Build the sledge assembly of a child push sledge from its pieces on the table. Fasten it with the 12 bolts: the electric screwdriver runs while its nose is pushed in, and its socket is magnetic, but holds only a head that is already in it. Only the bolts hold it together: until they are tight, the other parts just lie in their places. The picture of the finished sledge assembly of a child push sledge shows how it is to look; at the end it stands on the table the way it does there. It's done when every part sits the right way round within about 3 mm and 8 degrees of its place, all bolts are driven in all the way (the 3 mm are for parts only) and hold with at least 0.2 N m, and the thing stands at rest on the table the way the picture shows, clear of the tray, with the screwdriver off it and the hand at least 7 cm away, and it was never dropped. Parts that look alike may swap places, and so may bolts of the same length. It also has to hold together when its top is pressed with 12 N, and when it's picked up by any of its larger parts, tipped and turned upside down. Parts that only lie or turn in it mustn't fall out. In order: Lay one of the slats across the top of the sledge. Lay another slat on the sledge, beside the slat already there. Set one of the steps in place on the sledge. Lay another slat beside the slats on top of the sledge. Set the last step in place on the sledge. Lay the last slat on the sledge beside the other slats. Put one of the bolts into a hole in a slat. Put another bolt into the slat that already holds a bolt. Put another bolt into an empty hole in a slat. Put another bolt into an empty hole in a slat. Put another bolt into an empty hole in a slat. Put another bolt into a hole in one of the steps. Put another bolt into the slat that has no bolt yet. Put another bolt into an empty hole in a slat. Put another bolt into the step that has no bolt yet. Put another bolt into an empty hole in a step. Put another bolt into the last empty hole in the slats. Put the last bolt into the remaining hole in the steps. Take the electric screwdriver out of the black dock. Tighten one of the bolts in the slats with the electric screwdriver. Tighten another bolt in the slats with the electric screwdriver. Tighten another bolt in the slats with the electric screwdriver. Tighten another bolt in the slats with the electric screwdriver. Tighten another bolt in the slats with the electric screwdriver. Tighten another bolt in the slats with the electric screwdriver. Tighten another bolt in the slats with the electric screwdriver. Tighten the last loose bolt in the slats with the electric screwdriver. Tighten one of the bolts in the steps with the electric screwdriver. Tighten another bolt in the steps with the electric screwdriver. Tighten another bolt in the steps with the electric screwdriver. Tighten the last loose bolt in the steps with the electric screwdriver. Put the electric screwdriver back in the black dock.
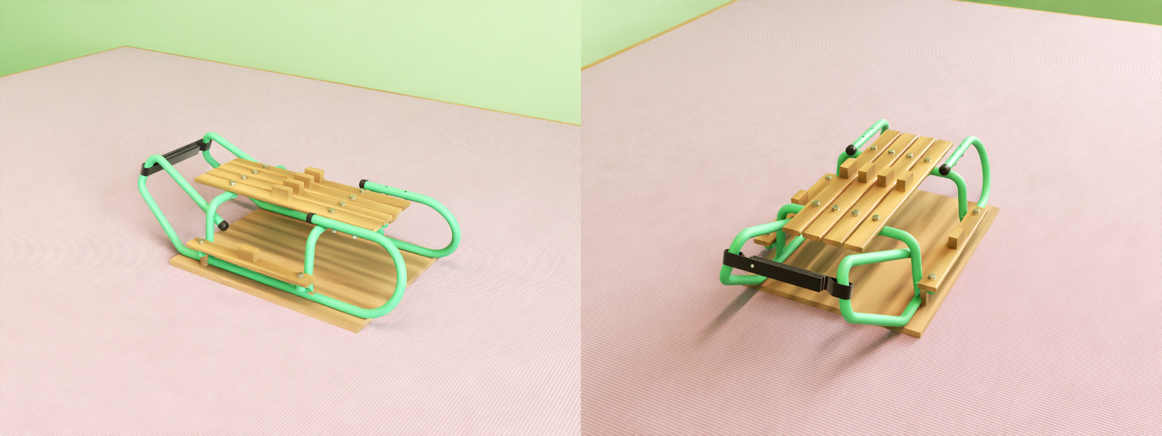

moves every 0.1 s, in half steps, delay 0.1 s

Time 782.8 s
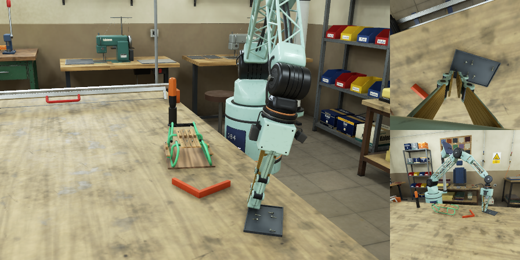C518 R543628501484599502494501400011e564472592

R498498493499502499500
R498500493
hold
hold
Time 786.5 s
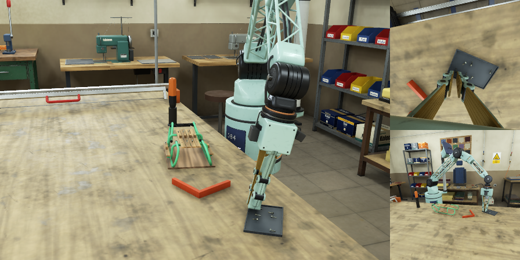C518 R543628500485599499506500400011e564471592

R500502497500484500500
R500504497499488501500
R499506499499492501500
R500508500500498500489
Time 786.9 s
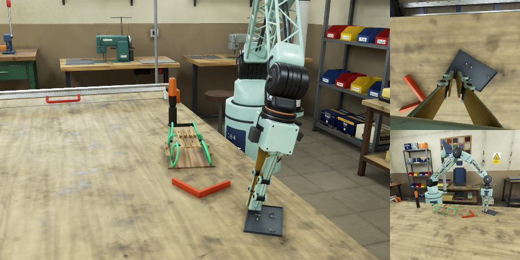C518 R543629499484599497518500402011e564470593

R500508500
R500504500500500500500
hold
hold
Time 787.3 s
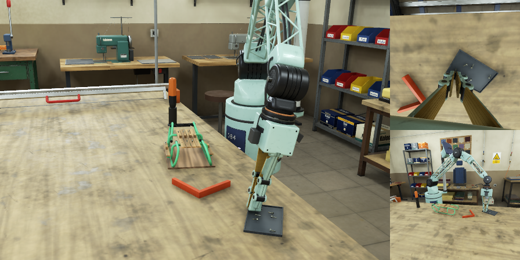C518 R543629499484599497518500402006e564471593

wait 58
R500502500
R500492500
R500478503
R496462523499502504500
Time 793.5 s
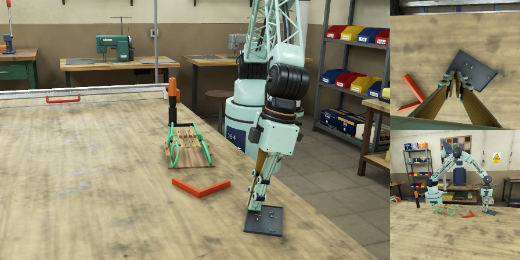C518 R543627499484599497518500402006e564470594

R491454549498506511500
R487458574498508520500
R485474591500510524500
R483486600502512528500
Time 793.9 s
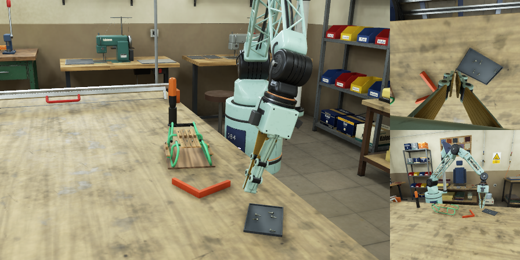C518 R540619514473596495513498401006e568457604

R482488604503512530500
R483488606504512528500
R486488606504514528500
R483488606504514528500
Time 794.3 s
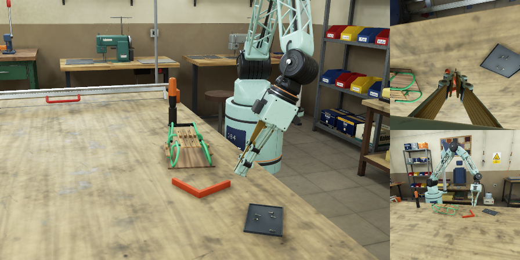C518 R537617537455589496506499400006e574449612

R480488606506514529500
R479490605506514529500
R480492603506516532500
R474490601506516535500
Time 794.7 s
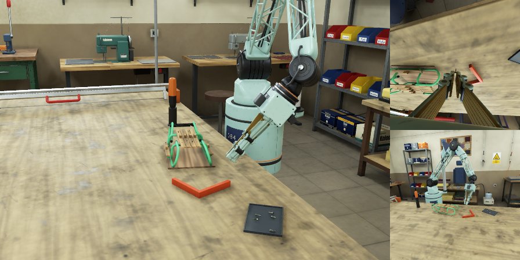C518 R532614559438578501497499400006e581447615

R470490599507516534500
R466488598509518535500
R463488598508518536500
R461488591509518538500
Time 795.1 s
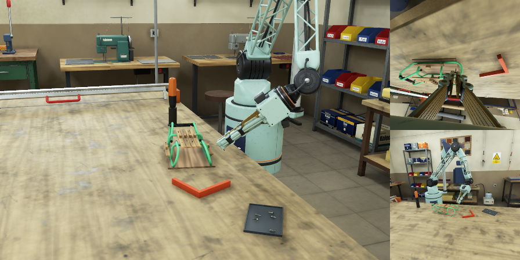C518 R525611581422562510487500401006e587451611

R462488587510518536500
R463488577512518538500
R461488570512518538500
R457488566512518538500
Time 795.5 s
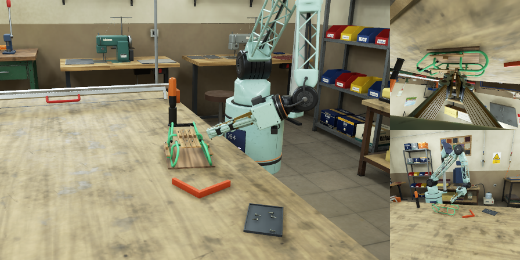C518 R517609598411540523476501403006e589462601

R455486565512516538500
R457488560512514535500
R461490556513514530500
R467494549511512526500
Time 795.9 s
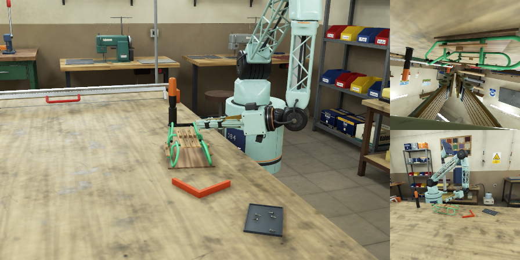C518 R509606609408519533467502406006e587473592

R477500538510510522500
R486508525506506514500
R492512512503504508500
R497510506
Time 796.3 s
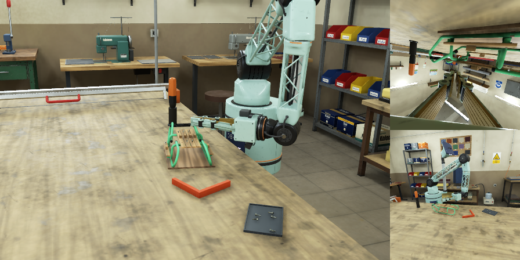C518 R504607616408505539461502408006e582486583

hold
hold
hold
hold
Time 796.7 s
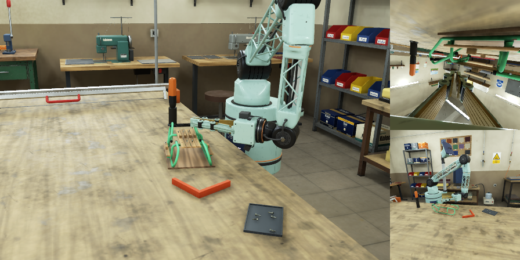C518 R504608617408504539461502408006e581489581

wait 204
R500506500
R501512499
R501514499
R503512500
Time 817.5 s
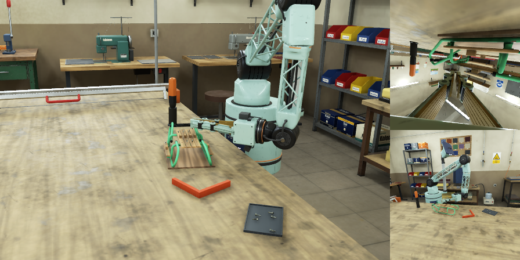C518 R504609617408504539461502408006e581490580

hold
R501502499
hold
hold
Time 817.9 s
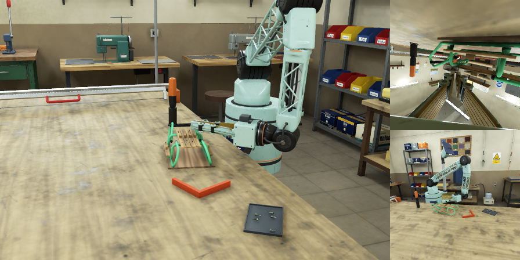C518 R504610616408504539461502408006e582492580

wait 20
R500502500
R500504500503500500500
R500504500506500500500
R500504500504500501500
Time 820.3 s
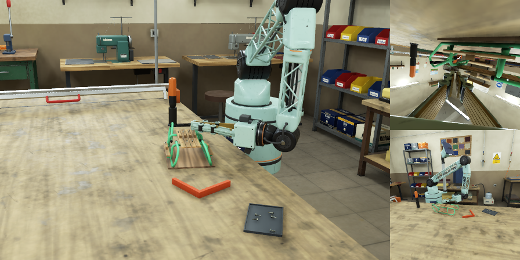C518 R504611616408504540461503408006e582493579

R500504500
R500504500
hold
R500502500
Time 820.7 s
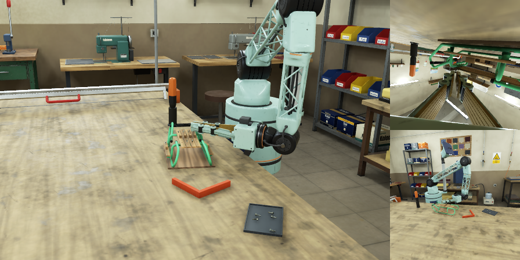C518 R504612616408503540461504408006e582495578

R500504500
R500504500499500499500
R500504500500500497500
R500504500500500497500
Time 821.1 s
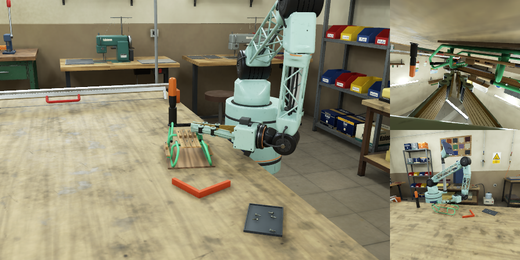C518 R504613616408503540461504408006e582495578

R500504500
R500504500
R500504500
hold
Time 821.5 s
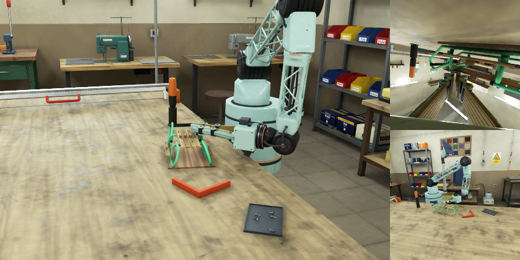C518 R504613616408504540461504408006e582495578

hold
hold
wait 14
R500502500500500500514
R500502500500500500505
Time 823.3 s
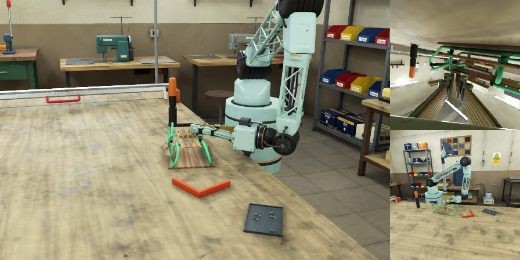C518 R504613616408504540461504408006e582495578

hold
hold
hold
hold
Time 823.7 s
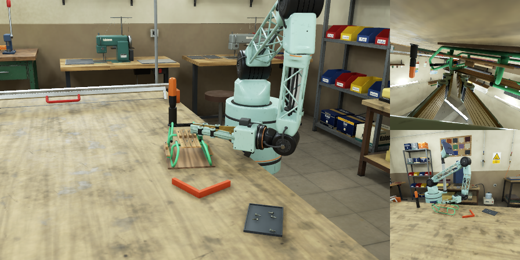C518 R504614616408504540461504408011e582496578

hold
hold
hold
hold
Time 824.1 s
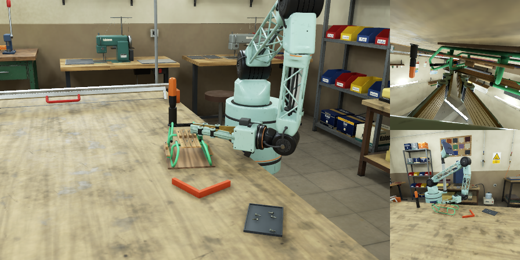C518 R504614616408504540461504408011e582495578

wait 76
R500496500
R500490500
R500482497
R501472493499500499500
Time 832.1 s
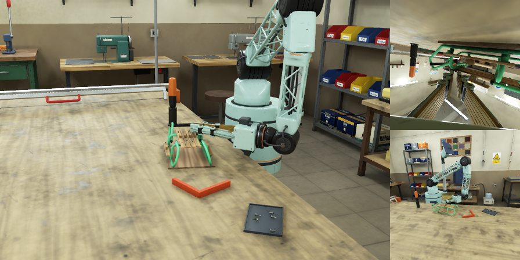C518 R504612616408504539461505408011e582493579

R506464476495498493500
R514460451494496486500
R522460428492496479500
R525464415490494475500
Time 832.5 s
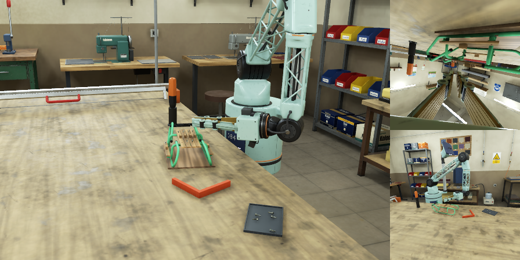C518 R507603606409515538463504407011e583477589

R526468408490492472500
R527470404490492472500
R529472402488492471500
R529476399488490471500
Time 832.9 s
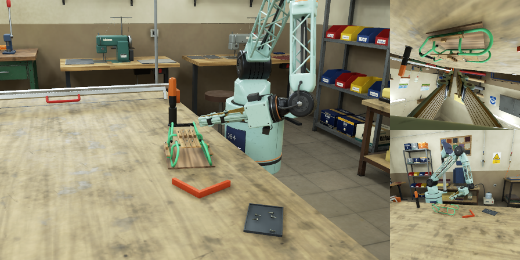C518 R513597586413537533467505406011e583459603

R529478399488490471500
R527484395488490471500
R526492399487490470500
R524500398488490468500
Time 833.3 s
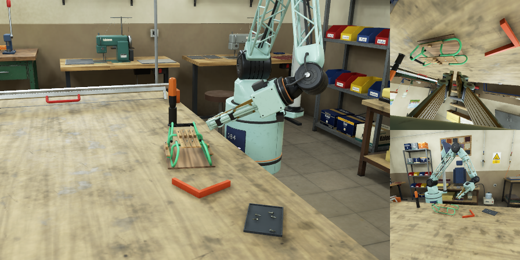C518 R520593564422557525472505404011e581451610

R524508398488490468500
R526518399488490468500
R526526402488490468500
R527534401488490468500
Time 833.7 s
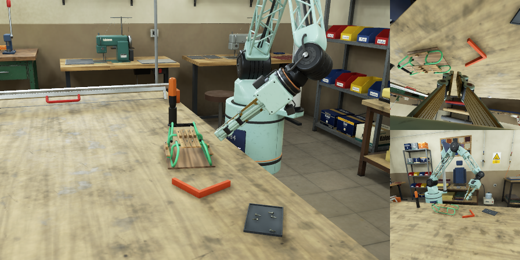C518 R525596542436575518478505403011e577451610

R529542402490490469500
R527546404488490471500
R525550407488490471500
R525552409490490469500
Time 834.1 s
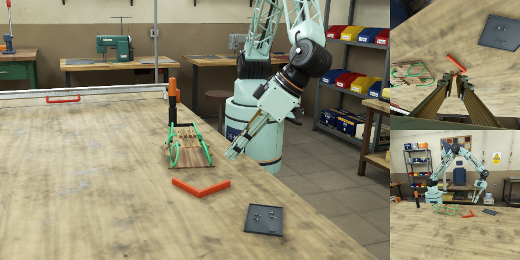C518 R531605522452587512484504401011e572458603

R523554411490492469500
R522554412490492469500
R524554417490492469500
R523550424490492472500
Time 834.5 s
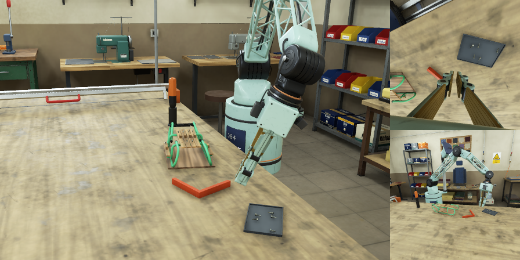C518 R537616503471595507489504401011e567469594

R519546437492494476500
R516540452493494481500
R510532468494496486500
R505526486
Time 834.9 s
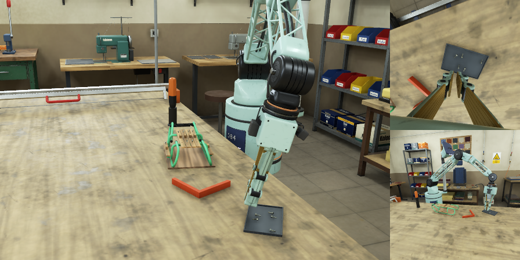C518 R540623492483598504493503400011e563477588

R501518496
hold
hold
hold
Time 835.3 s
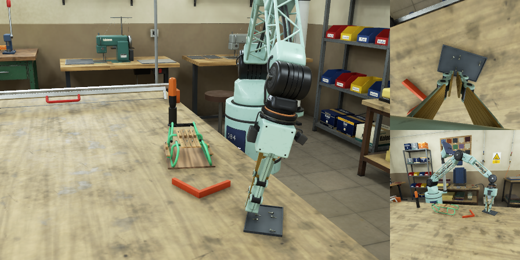C518 R540626491484599502493501400011e562478588

hold
hold
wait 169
R500502500499502499500
R500504503500508497500
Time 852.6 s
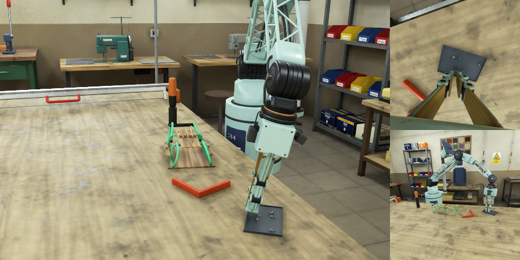C518 R540626491484599502493501400011e562477588

R500504503500512497500
R501506501500512497500
R501510501500510497500
R501514501500506500500
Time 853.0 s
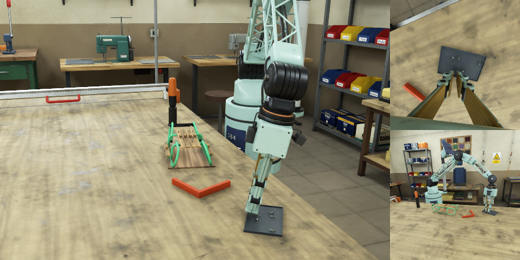C518 R541627492486599503485501401011e561479587

R501514501
R501510501500500500489
R500508500
hold
